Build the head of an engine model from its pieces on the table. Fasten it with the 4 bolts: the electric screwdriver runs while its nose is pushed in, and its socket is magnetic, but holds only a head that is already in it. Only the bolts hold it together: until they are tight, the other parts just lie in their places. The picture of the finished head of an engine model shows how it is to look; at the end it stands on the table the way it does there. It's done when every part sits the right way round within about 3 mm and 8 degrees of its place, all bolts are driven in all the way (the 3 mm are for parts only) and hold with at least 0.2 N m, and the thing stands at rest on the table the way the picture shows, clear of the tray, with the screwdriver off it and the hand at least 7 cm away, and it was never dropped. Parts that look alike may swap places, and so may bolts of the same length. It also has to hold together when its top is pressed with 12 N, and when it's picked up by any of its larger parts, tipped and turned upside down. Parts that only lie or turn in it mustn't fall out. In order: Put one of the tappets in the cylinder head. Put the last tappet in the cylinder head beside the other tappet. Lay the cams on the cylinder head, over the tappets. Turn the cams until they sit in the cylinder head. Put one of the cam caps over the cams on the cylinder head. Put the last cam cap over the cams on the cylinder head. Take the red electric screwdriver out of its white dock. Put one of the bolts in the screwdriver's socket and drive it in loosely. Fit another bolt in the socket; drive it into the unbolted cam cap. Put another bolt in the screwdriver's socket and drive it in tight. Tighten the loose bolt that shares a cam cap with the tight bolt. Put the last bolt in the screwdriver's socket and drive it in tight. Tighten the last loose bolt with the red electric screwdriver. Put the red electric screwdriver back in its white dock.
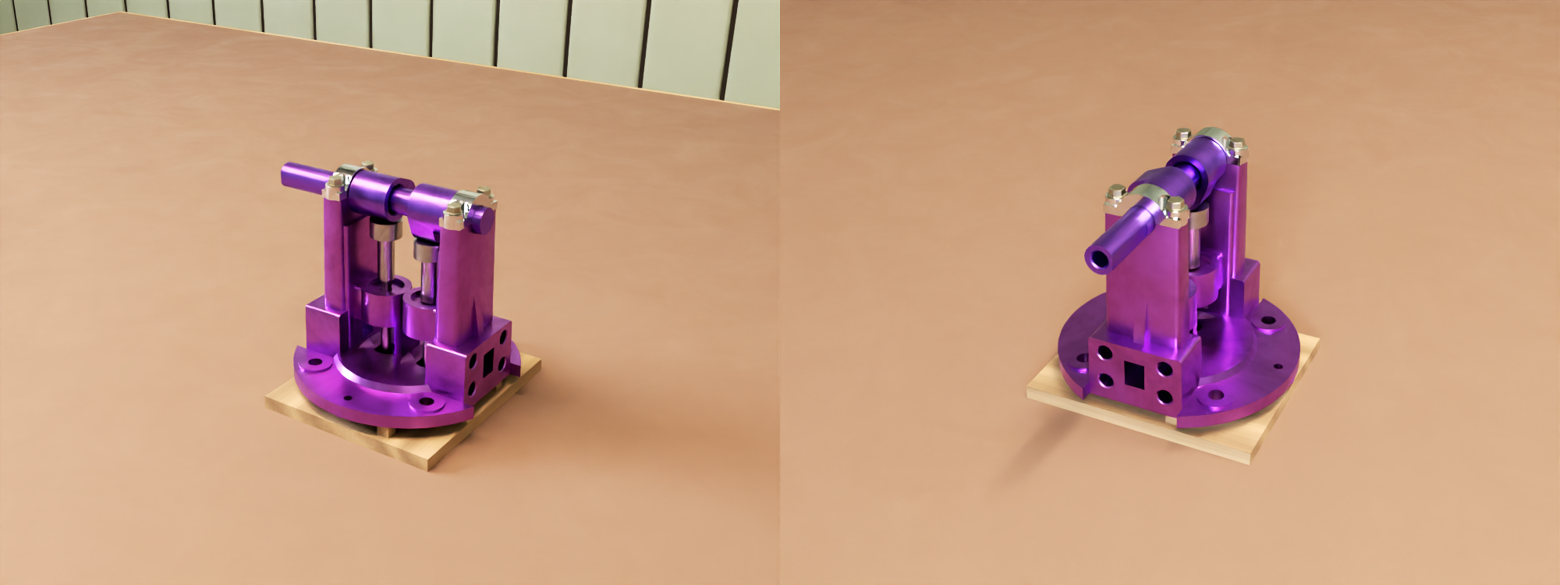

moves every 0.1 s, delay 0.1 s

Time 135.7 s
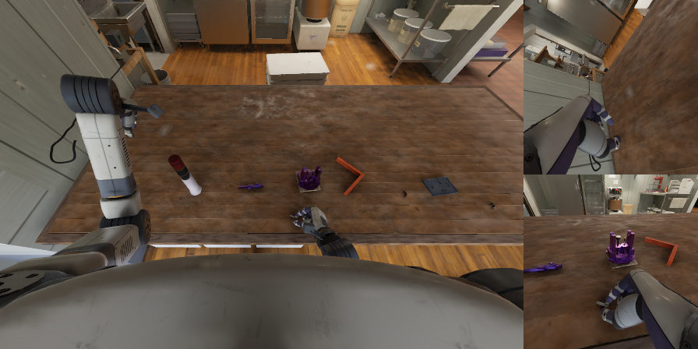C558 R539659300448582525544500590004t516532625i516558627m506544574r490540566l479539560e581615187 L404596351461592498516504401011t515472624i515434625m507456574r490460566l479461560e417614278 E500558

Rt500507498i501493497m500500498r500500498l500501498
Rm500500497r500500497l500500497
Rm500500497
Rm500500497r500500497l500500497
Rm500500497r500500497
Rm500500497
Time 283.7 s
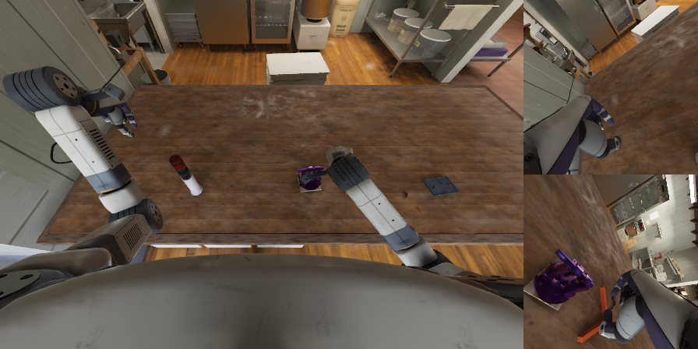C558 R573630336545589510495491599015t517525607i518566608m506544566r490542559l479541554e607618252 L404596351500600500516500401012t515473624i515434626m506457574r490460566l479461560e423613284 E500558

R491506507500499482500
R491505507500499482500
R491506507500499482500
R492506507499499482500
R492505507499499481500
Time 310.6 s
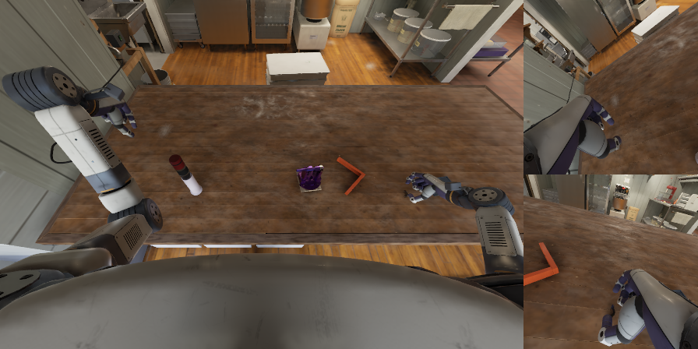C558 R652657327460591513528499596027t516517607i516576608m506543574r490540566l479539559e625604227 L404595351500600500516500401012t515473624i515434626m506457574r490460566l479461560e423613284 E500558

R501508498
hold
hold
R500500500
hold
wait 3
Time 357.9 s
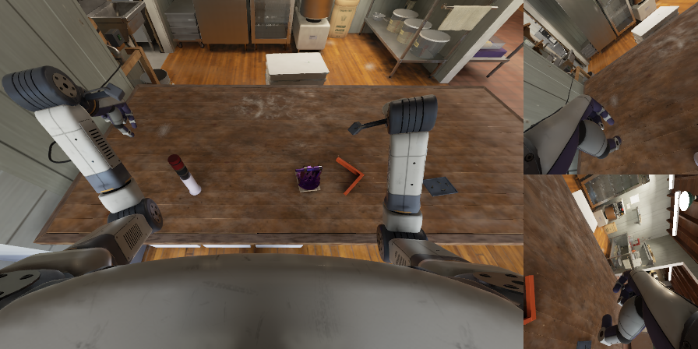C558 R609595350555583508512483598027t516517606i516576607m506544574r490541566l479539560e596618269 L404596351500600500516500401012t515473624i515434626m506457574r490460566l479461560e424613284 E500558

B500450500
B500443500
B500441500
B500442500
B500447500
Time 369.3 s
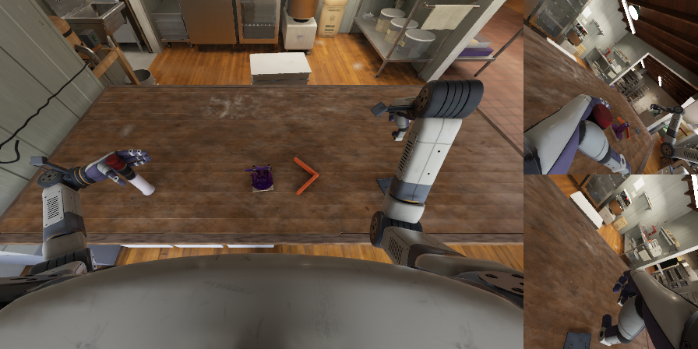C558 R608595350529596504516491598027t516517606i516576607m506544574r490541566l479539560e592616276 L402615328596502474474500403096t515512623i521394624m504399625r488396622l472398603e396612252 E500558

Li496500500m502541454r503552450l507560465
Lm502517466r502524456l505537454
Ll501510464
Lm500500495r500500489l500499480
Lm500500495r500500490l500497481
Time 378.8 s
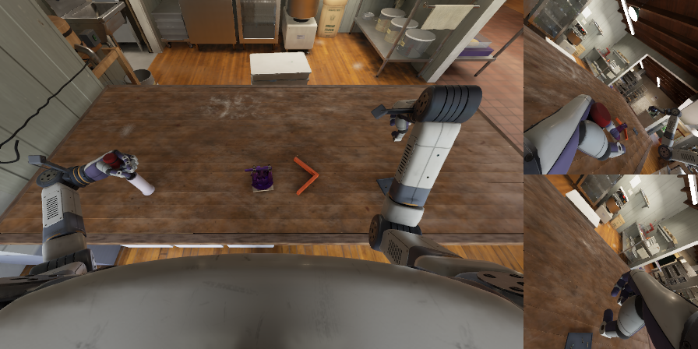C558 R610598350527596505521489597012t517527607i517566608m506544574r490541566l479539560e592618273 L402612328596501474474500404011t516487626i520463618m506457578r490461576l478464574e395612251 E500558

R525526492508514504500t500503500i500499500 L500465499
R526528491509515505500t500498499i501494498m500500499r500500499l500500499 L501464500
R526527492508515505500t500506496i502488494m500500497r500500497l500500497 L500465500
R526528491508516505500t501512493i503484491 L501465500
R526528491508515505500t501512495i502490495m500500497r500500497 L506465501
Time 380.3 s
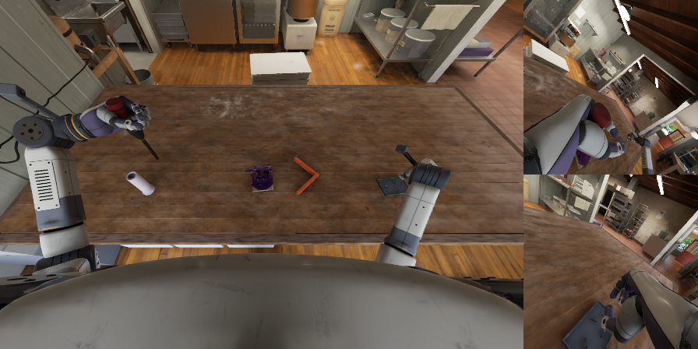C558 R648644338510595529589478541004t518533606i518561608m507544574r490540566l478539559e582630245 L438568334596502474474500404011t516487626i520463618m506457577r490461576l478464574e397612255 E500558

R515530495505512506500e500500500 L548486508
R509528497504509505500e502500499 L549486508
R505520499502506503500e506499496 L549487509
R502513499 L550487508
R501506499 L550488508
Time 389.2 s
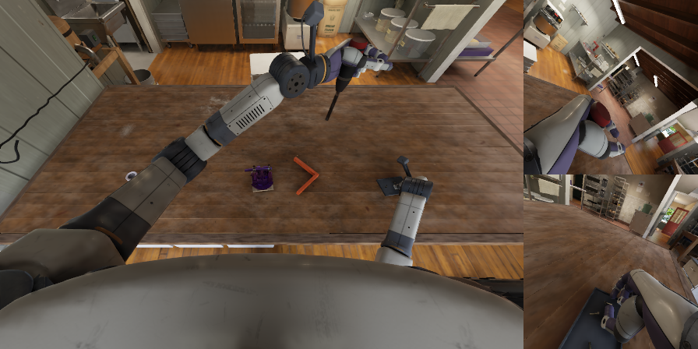C558 R655662336507593536597486518004t518533606i518561608m507544574r490540566l478539559e583630244 L574548355596501474474500404011t516486627i520464618m506457577r490461576l478464574e456586312 E500558

R500502500
hold
hold
R500503500t499499501
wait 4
Rt499498502e478503516
hold
L500500501500500501500
R500503499499500500500
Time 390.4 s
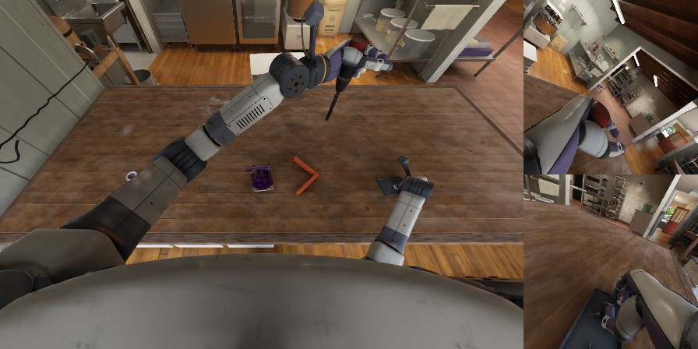C558 R655662336507593536597486518003t517534606i518561608m507544574r490540566l478539559e578630248 L574547355596501474474500404011t516486627i520464618m506457577r490461576l478464574e456586312 E500558

Rt500497502
Rt500503501i501495500
hold
Ri501495500
Rt499502500i500495500
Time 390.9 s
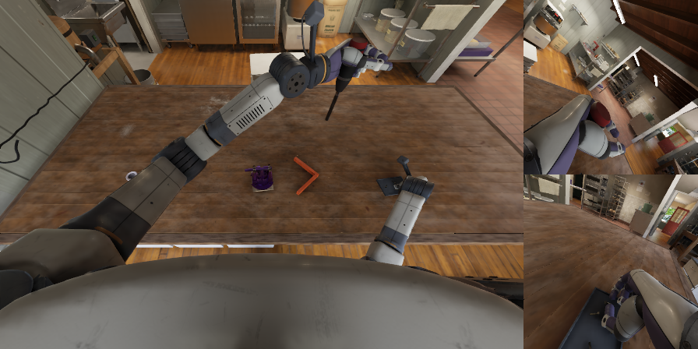C558 R655662336507593535597486518000t518536606i519558608m507544574r490540566l478539559e578630248 L574548355596502474474500404011t516486627i520464618m506457577r490461576l478464574e456586312 E500558

Ri500495500
Rt499501500i500495500
Rt500501501
Rt500498501i500499500
Rt500500499i501498498r500500499
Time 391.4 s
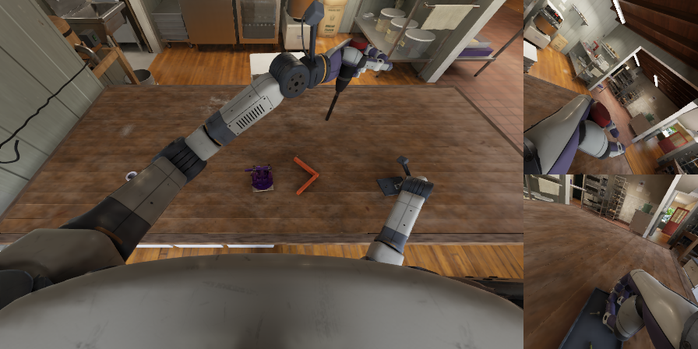C558 R655662336507593535597486518000t518538606i519552608m507544574r490540566l478539559e577630248 L574548355596502474474500404011t516486627i520464618m506457577r490461576l478464574e456586312 E500558

R500502500t500503498i501496497m500500497r500500497l501500497
hold
Rm500500497r500500497
Rm500500497r500500497l501500498
Rm500500497l500500498
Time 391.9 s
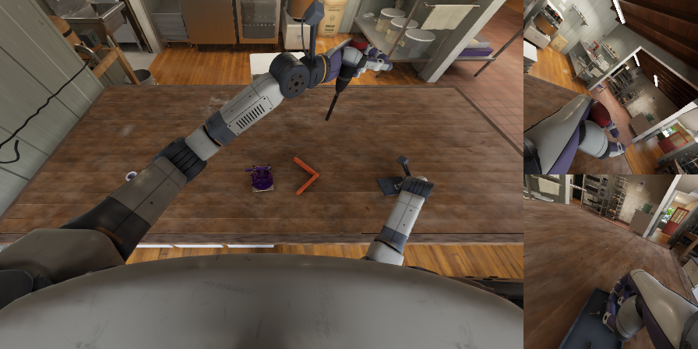C558 R655662336507593535597486518000t518538605i519551607m507544571r490540563l479539557e577630248 L574548355596502474474500404011t516486627i520464618m506457577r490461576l478464574e456586312 E500558

Rm500500497r500500497l500500498
Rm500500497r500500497l500500498
Rm500500497l500501498
Rm500500497r500501497l500501498
Rm500500497l500501498
hold
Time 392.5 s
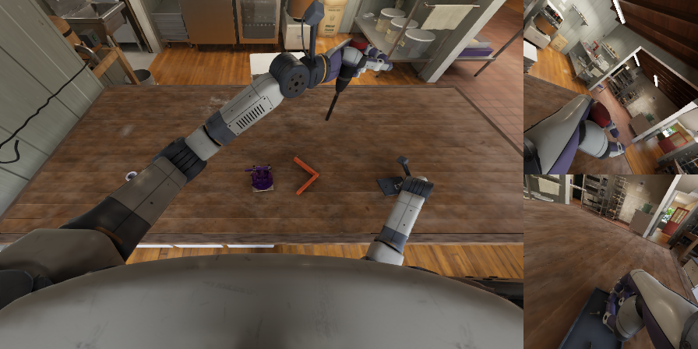C558 R655662336507593535597486518000t518538605i519551607m507544565r490540558l479540553e577630248 L574548355596502474474500404011t516486627i520464618m506457577r490461576l478464574e456586312 E500558

Rm500501498r499501499l500501499
hold
Rr499501499
Rr500502499
R500500500
R500497500t500502499i500498499m500500501r500501501e503499497
R500493500t500502500m500500502r500499502l501500501e507499495
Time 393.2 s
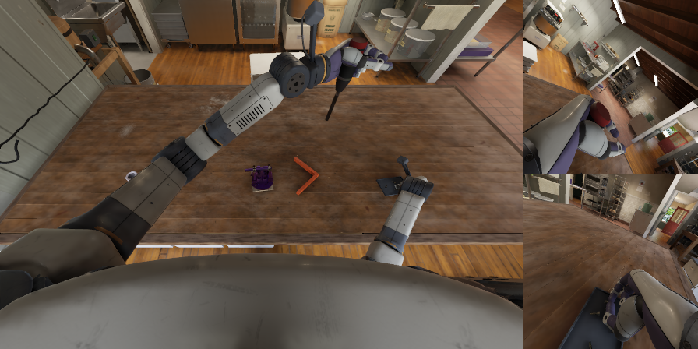C558 R655662336506593535597486518000t518538605i519551607m507545563r490543556l478541551e577630248 L574548355596502474474500404011t516486627i520464618m506457577r490461576l478464574e456586312 E500558

R500490499t500501500i500499500m500499503r500499503l501499502e508499494
R500490499m500499504r500499503l501499503e509499494
R500490500r500499503e510498495
R500491500m500500503l500499502
R500494500r500499502e505499497
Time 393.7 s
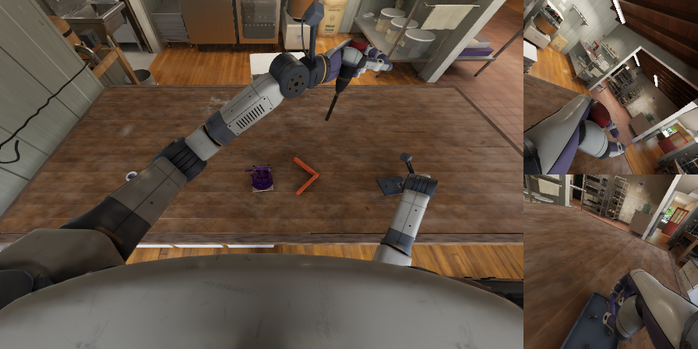C558 R655658336507593535597486518000t518538606i519551608m507544567r490542560l479540554e582630245 L574548355596502474474500404011t516486627i520464618m506457577r490461576l478464574e456586312 E500558

Rm500500502l500500502
hold
Rm499500502r500500501
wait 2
Rm500500501
hold
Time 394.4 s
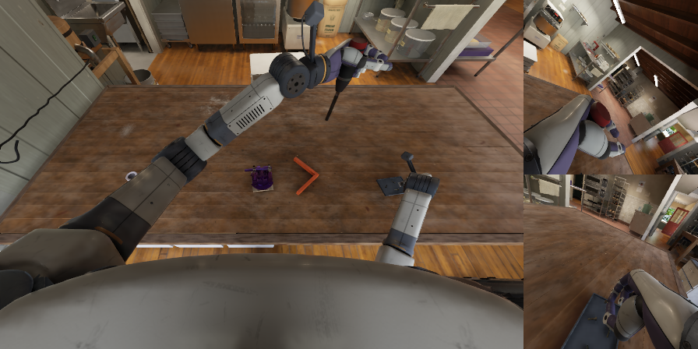C558 R655657336507593535597486518000t518538606i519551608m506543571r490541563l479540556e583629245 L574548355596502474474500404011t516486627i520464618m506457577r490461576l478464574e455586312 E500558

hold
Rr500500501
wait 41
R497497500501499501500
R494493501502497503500
R489487502505494506500
R484483504507492509500
R479483505508490511500
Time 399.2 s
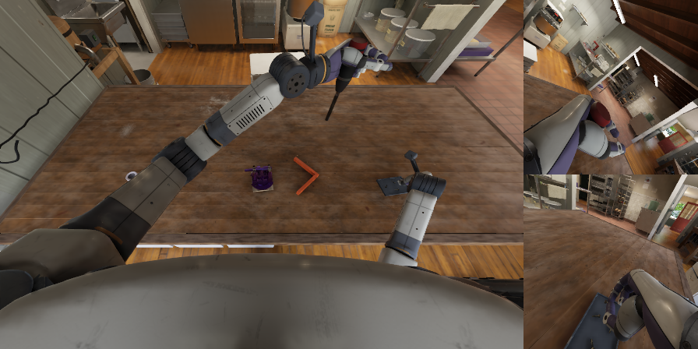C558 R651653337498592540597491524000t518538606i519551608m506543571r490541563l479540556e583629243 L574548355596502474474500404011t516486627i520464618m506457577r490461576l478464574e455586312 E500558

R476484505508489512500
R474485506509489513500
R473486507509488513500
R473489507509488512500
R473490507509489512500
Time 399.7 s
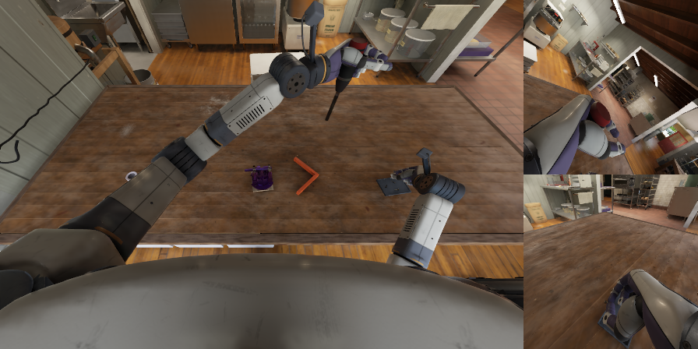C558 R636645340470581550590507543000t518538606i519551608m506543571r490541563l479540556e585629239 L574548355596502474474500404011t516486627i520464618m506457577r490461576l478464574e456586312 E500558

R472491508509489513500
R471492508509489513500
R471493508509489512500
R471493508509489512500
R471494508509488512500
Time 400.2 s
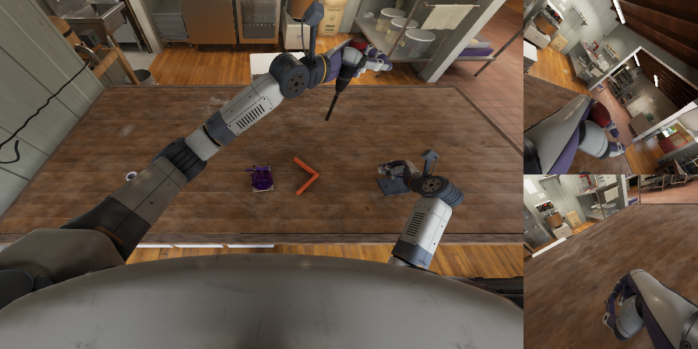C558 R619639345443562553577517562000t518538606i519551608m506543571r490541563l479540556e585629237 L574548355596502474474500404011t516486627i520464618m506457577r490461576l478464574e455586312 E500558

R471494508509489512500
R471495508508489513500
R470495508509489513500
R469495509509489512500e502499501
R469495509509489512500
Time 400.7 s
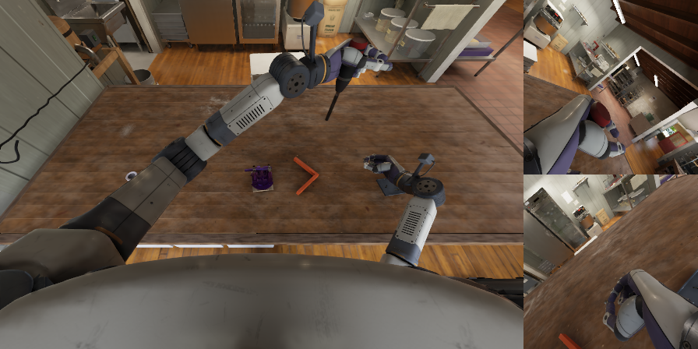C558 R602636350420538547557521579000t518538606i519551608m506543571r490541563l479540556e582630239 L574548355596502474474500404011t516486627i520464618m506457577r490461576l478464574e456586312 E500558

R470496508508489512500
R468496508509488512500e499500508
R468496509509489512500e503499506
R468496508509489512500
R469496508509489512500e498499512
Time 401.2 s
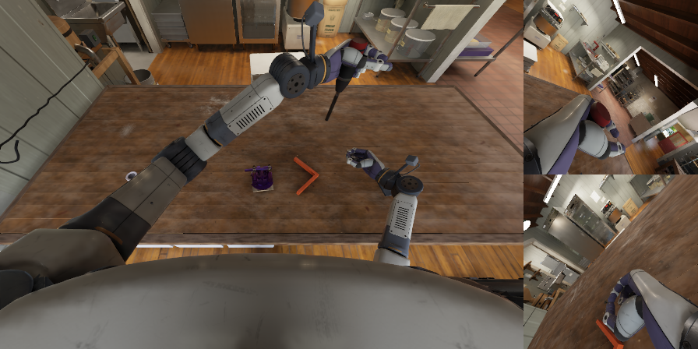C558 R585632354406512533535517592000t518538606i519551608m506543571r490541563l479540556e583630242 L574548355596502474474500404011t516486627i520464618m506457577r490461576l478464574e456586312 E500558

R468496508508489512500e500499514
R469497508508489512500e501498515
R468496508509489512500e497498518
R469495507509489512500e498497519
R469494506508490512500e500496518
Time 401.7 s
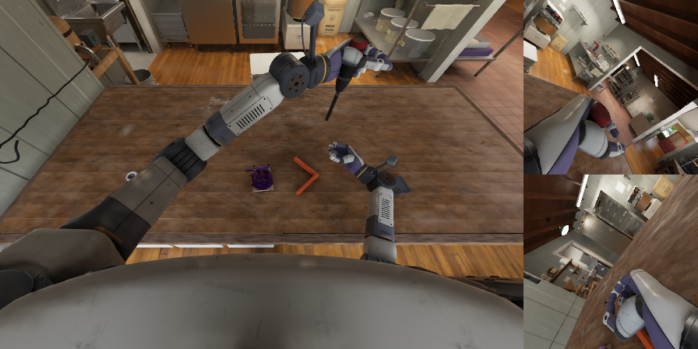C558 R567629358402486513512506599000t518538606i519551608m506543571r490541563l479540556e581629250 L574548355596502474474500404011t516486627i520464618m506457577r490461576l478464574e455586312 E500558

R474493505506492509500e501496513
R480493503504495505500
R486493501502497503500
R492495500
R497497500
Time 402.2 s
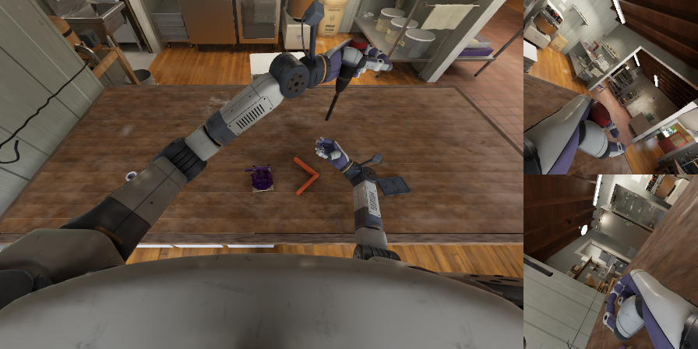C558 R556625359404473500500499600000t518538606i519551608m506543571r490541563l479540556e580628257 L574548355596502474474500404011t516486627i520464618m506457577r490461576l478464574e456586312 E500558

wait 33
Li500499500
hold
hold
Li500501500
hold
hold
hold
hold
hold
hold
hold
hold
hold
hold
hold
hold
hold
hold
hold
hold
hold
hold
hold
hold
R499500500499495501500 L500503499
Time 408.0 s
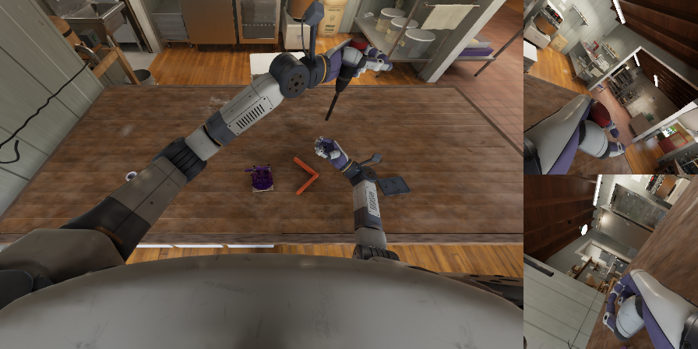C558 R556625359404473500501499600000t518538606i519551608m506543571r490541563l479540556e580628257 L574548355596502474474500404011t516486627i520464618m506457577r490461576l478464574e456586312 E500558

R499500500498488503500 L499509499
R499500502498484504500 L499519500501500501500
R499500502498484504500 L499527500501500500500
R499500501498484503500 L499534498501500499500
R499500500498484503500 L498536497502500500500
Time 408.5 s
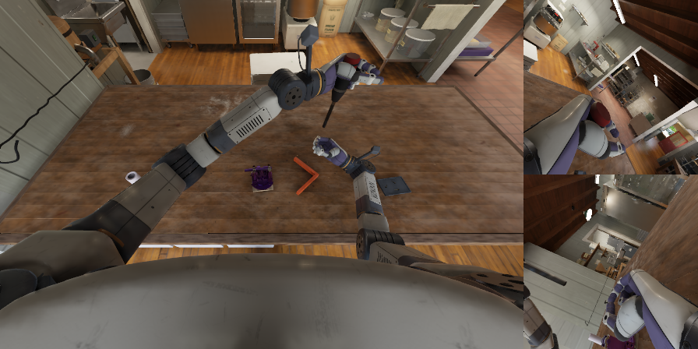C558 R556625359408467479477502597000t518538606i519551608m506543571r490541563l479540556e583623267 L574557355596501474474501404011t516486627i520464618m506457577r490461576l478464574e454589310 E500558

R499499500498489502500 L498532498502500500500
L498529499
R500500499500499500500 L499521499
L500515499
L500509499e496499501
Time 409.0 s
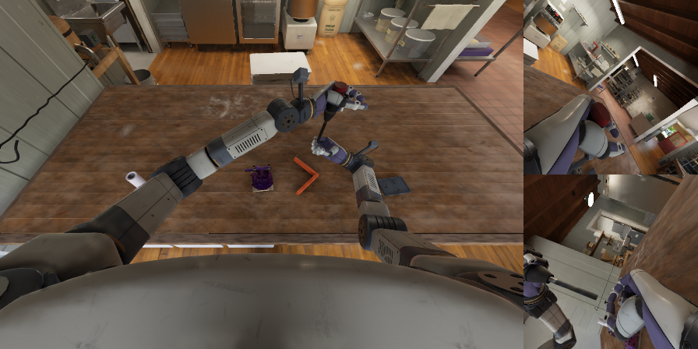C558 R556624358412464468465503594000t518539606i519551608m506543571r490541563l479540556e585619276 L573572354596501474474503404011t516486627i520464618m506457577r490461576l478464574e451596306 E500558

L500506500
R500499500
hold
hold
hold
hold
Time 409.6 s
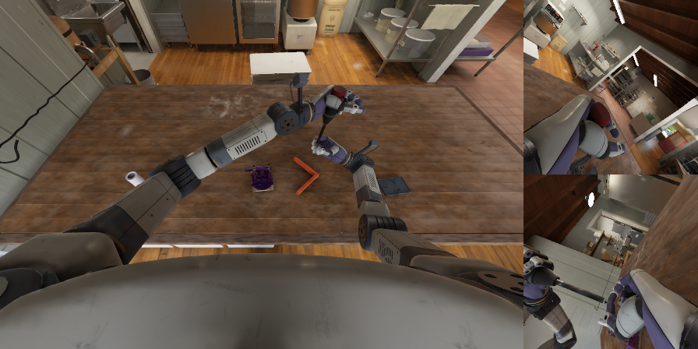C558 R556624358412465468465503594000t518538606i519551608m506543571r490541563l479540556e585619276 L573575354596501474474503404011t516486627i520464618m506457577r490461576l478464574e450596306 E500558

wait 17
R500499501500499500500
R500498501
R500498501500499500500
hold
R500499499
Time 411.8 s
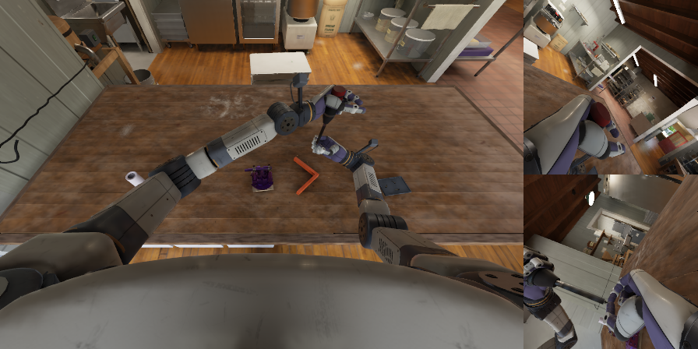C558 R556623359413464467464503593000t518539606i519551608m506543571r490541563l479540556e585618277 L573575354596501474474503404011t516486627i520464618m506457577r490461576l478464574e450596306 E500558

R500499499
hold
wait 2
R500499501
R499499501
hold
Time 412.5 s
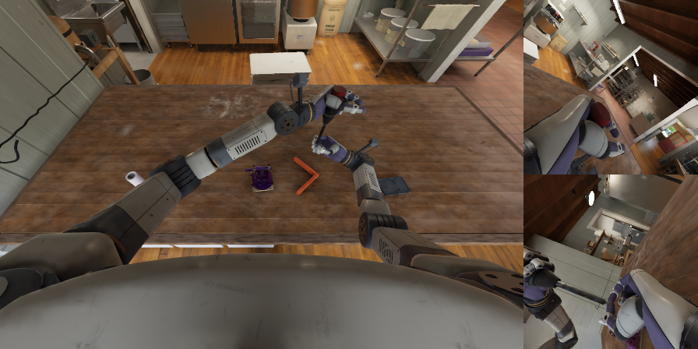C558 R556623359413464467464503593000t518538606i519551608m506543571r490541563l479540556e585618277 L573575354596501474474503404011t516486627i520464618m506457577r490461576l478464574e450596306 E500558

R499500498
hold
hold
R501499500
hold
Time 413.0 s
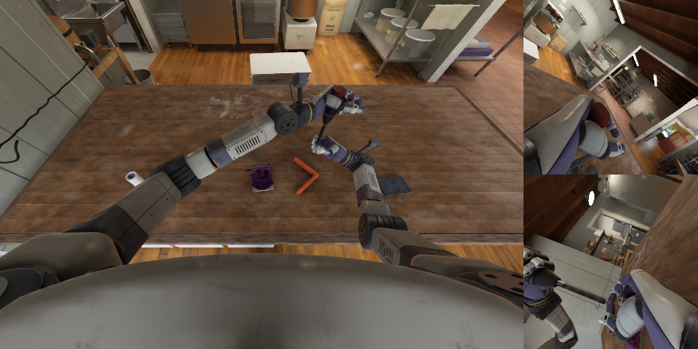C558 R556623358413464467464503593000t518538606i519551608m506543571r490541563l479540556e585618276 L573575354596501474474503404011t516486627i520464618m506457577r490461576l478464574e450595306 E500558

hold
hold
hold
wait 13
R500499500
R500498500
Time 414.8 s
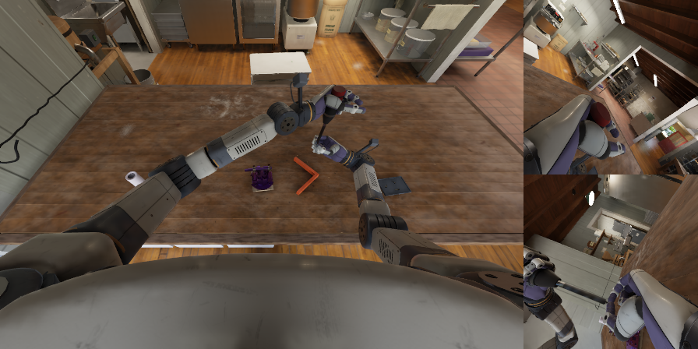C558 R556623358413464467463503593000t518538606i519551608m506543571r490541563l479540556e586618276 L573575354596501474474503404011t516486627i520464618m506457577r490461576l478464574e450596306 E500558

hold
hold
hold
hold
hold
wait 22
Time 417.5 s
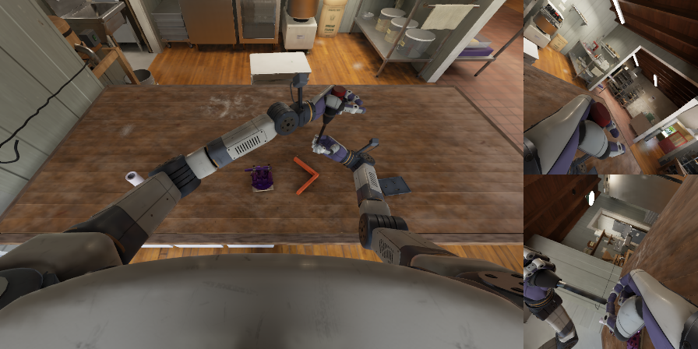C558 R556622359413464467463503593000t518538606i519551608m506543571r490541563l479540556e586618276 L573575354596501474474503404011t516486627i520464618m506457577r490461576l478464574e450595306 E500558

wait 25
Rt500501500i500499500
Rt500499500i500501500
Rt500496500i500504500
Rt500494501i499507500
Rt500496500i499508500m500500502r500500501l500500501
Rr500500502l500500502
Rm500500502l500499503
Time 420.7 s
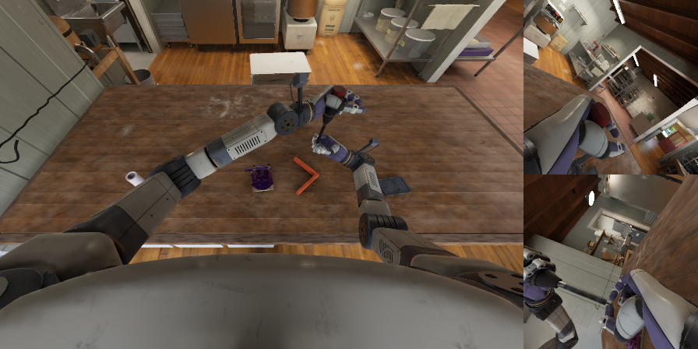C558 R556622359413464467463503593002t518534606i518559608m506543572r490541564l479540557e586618276 L573575354596501474474503404010t516486627i520464618m506457577r490461576l478464574e450596306 E500558

R500500500m500500502r500500502
R503502501
R507503502r500499501
R512505505
R515506507501500500500t500504501i500495500 L498499499
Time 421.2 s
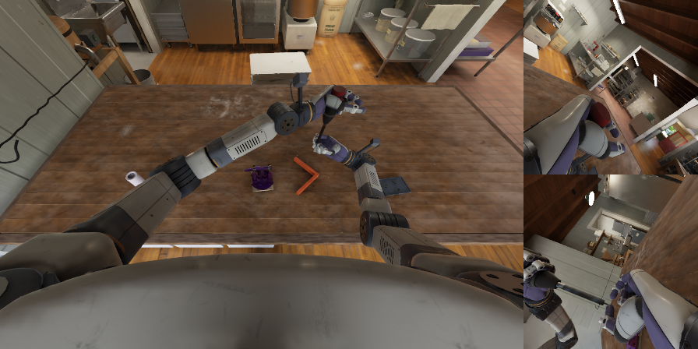C558 R558624359413464467463503593003t518534606i518561608m506543574r490540566l479539560e586617278 L573575354596501474474503404010t516486627i520464618m506457577r490461576l478464574e450596306 E500558

R515501507503500498500 L493499496500501501500
R512492505505500495500t500504500i501495500 L484499493500503501500
R504480504509500492500i501495500 L473498487501505501500
R495472503512500490500i501495500 L464496482501506501500
R487471502514499489500t500501500 L460497480500506501500e452482501
